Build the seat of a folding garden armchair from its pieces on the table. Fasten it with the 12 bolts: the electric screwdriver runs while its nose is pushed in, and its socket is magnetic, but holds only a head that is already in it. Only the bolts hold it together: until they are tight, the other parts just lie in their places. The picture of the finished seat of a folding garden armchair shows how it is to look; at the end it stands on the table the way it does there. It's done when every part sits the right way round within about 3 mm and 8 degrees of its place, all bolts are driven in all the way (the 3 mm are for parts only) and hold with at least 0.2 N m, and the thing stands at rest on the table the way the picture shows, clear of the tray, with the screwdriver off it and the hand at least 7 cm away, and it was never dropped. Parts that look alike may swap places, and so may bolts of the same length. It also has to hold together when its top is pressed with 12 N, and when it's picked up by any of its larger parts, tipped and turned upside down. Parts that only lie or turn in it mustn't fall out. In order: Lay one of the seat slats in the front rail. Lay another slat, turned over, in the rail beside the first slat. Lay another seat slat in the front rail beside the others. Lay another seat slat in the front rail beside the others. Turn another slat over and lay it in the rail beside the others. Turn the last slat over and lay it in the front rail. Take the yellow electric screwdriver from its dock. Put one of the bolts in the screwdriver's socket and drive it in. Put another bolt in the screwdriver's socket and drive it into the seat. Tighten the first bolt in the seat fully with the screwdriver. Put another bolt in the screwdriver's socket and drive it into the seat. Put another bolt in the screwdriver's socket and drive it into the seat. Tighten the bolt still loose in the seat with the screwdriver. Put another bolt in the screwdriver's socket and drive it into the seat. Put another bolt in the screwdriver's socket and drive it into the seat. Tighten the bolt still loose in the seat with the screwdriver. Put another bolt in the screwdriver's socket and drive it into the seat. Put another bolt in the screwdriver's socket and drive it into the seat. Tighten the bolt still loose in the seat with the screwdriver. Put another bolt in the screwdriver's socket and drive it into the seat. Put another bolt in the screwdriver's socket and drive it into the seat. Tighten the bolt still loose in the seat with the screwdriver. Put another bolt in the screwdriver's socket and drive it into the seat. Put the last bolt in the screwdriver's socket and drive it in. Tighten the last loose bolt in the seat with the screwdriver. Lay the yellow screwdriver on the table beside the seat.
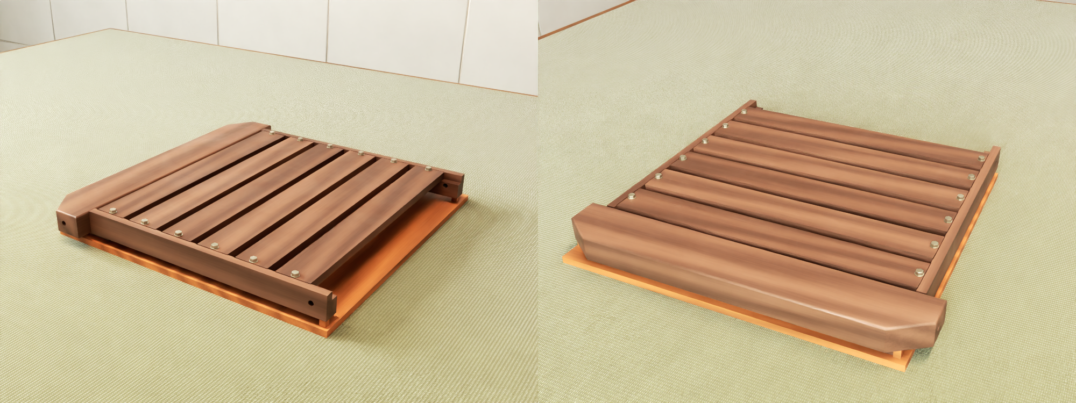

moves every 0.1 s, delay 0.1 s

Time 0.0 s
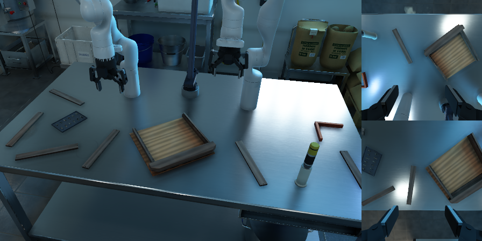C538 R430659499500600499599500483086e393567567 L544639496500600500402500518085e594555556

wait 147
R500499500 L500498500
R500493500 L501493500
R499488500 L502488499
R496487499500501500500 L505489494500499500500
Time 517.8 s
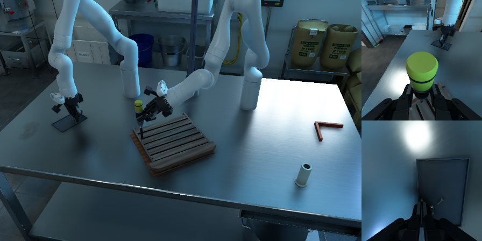C538 R368725537501600500425501566002e387572562 L458686494419559505506500600031e556575522

R497500495500515500500 L502503498
R496500494500516500500 L503503499
R496500496500516500500 L502504500
R496500495500516500500 L500504501
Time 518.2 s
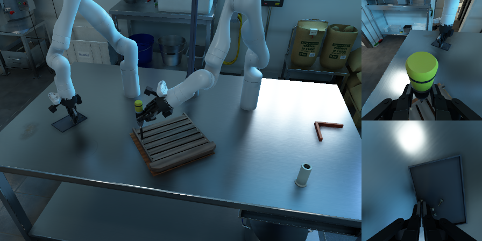C538 R367725535501600500442500581002e388573560 L458686493419558505506500600031e557576521

R496500496500515500500
R494499495500512501500
R493499496500509500500
R493500496500506500500
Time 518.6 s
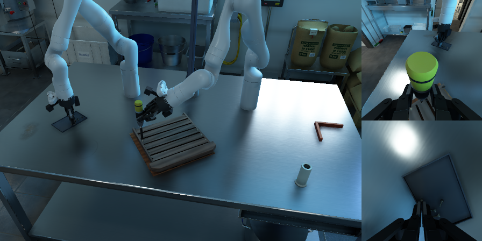C538 R365725533501600500459500591002e389574558 L458686494419558505506500600031e556576521

R492500497
R491500496
R490500497
R492501498
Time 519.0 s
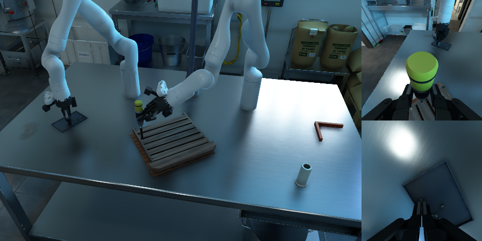C538 R361725532501600500463500593002e388575557 L458686494419558505506500600031e556576521

R492500497
R493501498
R493500498
R493500498
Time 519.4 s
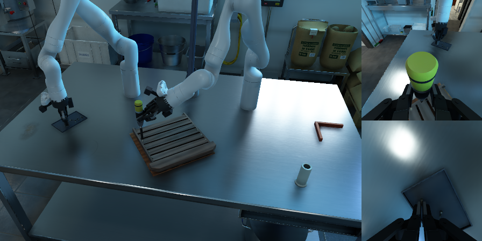C538 R358725531501600500463500593002e386576557 L458686494419558505506500600031e556576521

R494500499
R497500499e495501502
hold
R501499500
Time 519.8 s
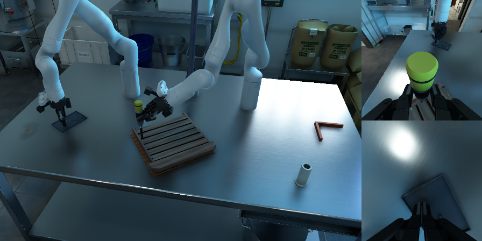C538 R356725530501600500462500593002e385576557 L458686494419558505506500600031e556576521

R501498501
R502496501500500500507
R502494501
R503493501
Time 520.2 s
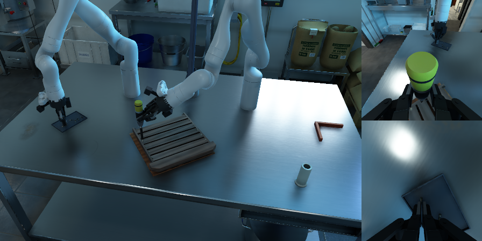C538 R357724530501600500462500593003e386575558 L458686494419558505506500600031e556576521

R503493500
R503494500
R502495501
R502497501
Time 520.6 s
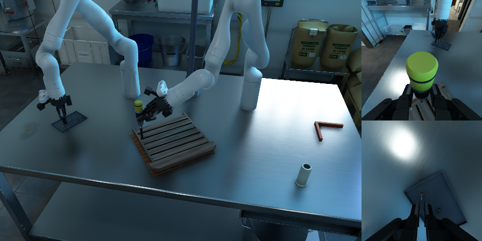C538 R358721531501600500463500593008e388573560 L458686494419558505506500600031e556576521

hold
hold
hold
hold
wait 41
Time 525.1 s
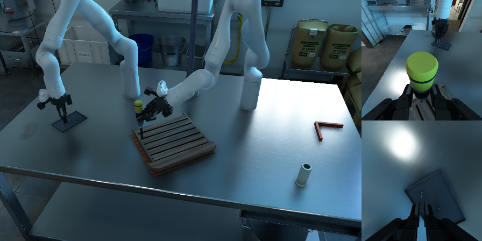C538 R358721531501600500462500593008e388573560 L458686494419558505506500600031e556576521

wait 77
R499500500
R498502500500501500500 L501502500
R497504499 L501500499
R497506499 L501499499
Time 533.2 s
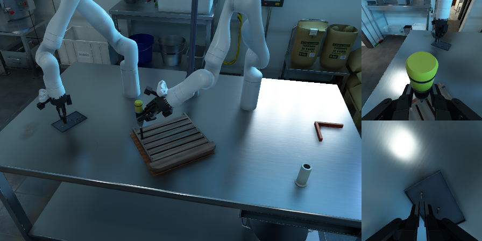C538 R358721531501600500463500593008e388574559 L458686494419558505506500600031e556575521

R497507498 L501498499
R498507499500501500500 L501499500
R499506499 L501500500
R499504499
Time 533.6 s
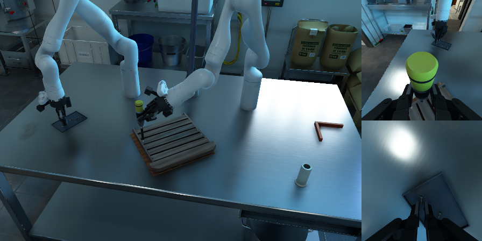C538 R357724530501600500464500593008e386576558 L458686493419559504506500600031e557575522

R500504500 L500500500
R499503500 L499500501
R500504501
R500503500 L499500501
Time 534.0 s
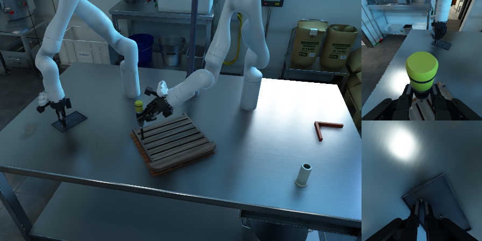C538 R356726530501600500464500593008e385577557 L458686493419559504506500600031e556575521

R500503500 L500500499
L501500499
L502500498
R500501499 L502500500
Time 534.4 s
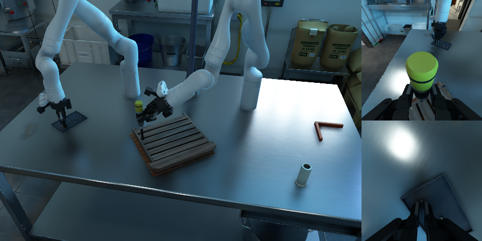C538 R356726530501600500464500593008e385577557 L458686493419559505506500600031e556576521

R500501499500500500495 L502500501
L501500503
L500499502
L498500501
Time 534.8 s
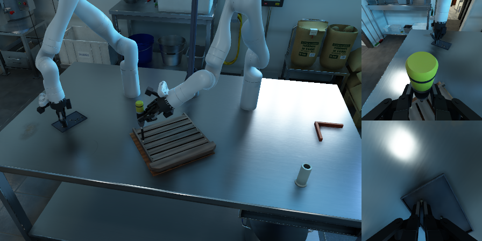C538 R356726530501600500464500593002e385577556 L459687494419558504506500600031e557576521

R500501500 L498500500
L499501498
L500500497
L502500497
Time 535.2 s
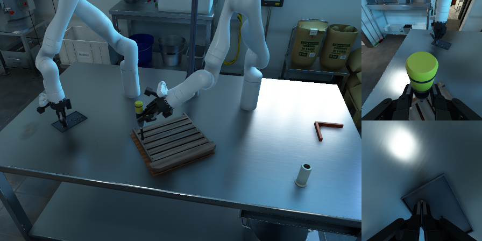C538 R356726530501600500464500593002e385577556 L458687493419559505506500600031e556576521

L502499499
L501499500
L499500502
hold
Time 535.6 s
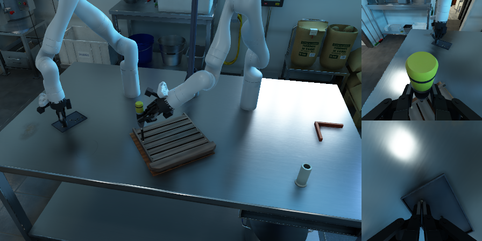C538 R356726530501600500464500593002e385577556 L458687493419559504506500600031e556576521

hold
hold
L500499500
hold
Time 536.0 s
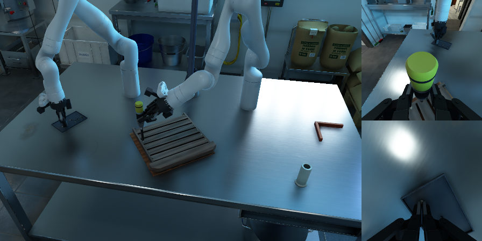C538 R356726530501600500464500593002e385577556 L458687493419559504506500600031e556576521

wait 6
R500500500 L499499501
R500498500
R500494500 L499499502
R499491500 L499500502
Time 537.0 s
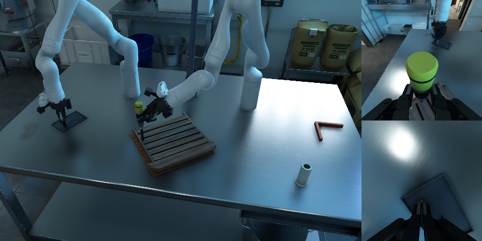C538 R357726530501600500464500593002e385576557 L458687494419559504506500600031e556576521

R500489500 L500501501
R501487500 L501502500
R500480499500498499500
R501475498500496498500 L501502499
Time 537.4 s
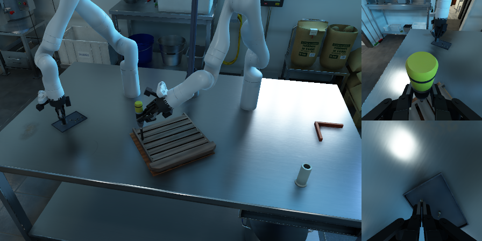C538 R357721530501600500464500593002e388573560 L458687494419559504506500600031e556576521

R502474498499492495500
R505477497498487493500 L502502499
R507480497497484491500 L502502499
R511483494497484491500 L502502498
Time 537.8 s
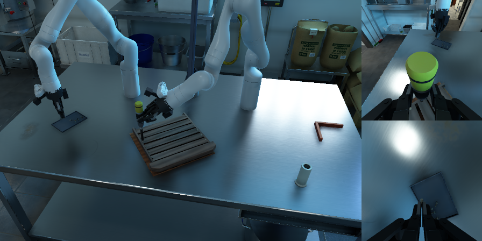C538 R358710529508600499451505587002e387570568 L458687494419558505506500600031e556576520

R514487492496484491500 L502502498
R517490490496484491500
R516494490495485491500 L502502498
R516496490495485491500 L501502498
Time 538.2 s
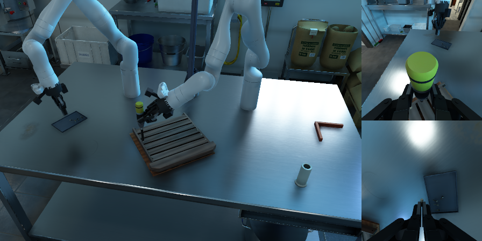C538 R365705525521598497433517572002e383570571 L458688493419558505506500600031e556577520

R515496490494485491500 L501502499
R515496490493484491500 L500502500
R513497489493485491500 L500502501
R515499489493485491500 L500503502
